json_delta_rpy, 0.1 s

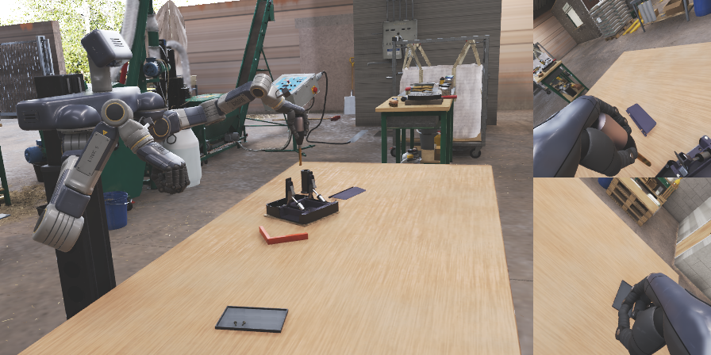R 383 -320 257, -1 1 -100, 100 0 -1, 0, tips 16 44 106, 19 50 107, 6 43 71, -10 41 63, -21 39 58. L 575 419 287, 17 2 -98, -64 -76 -13, 21, tips 18 -28 125, 24 -61 125, 6 -66 127, -10 -43 56, -21 -42 51. Base. Camera 914 -1442 580, -24 94 -23, 97 23 -6

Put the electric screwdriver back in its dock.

{"left": {"position": {"x": -0.8, "y": 10.3, "z": 0.5}, "rotation": {"roll": 0.0, "pitch": 0.1, "yaw": -0.5}, "grip": 0.06}}
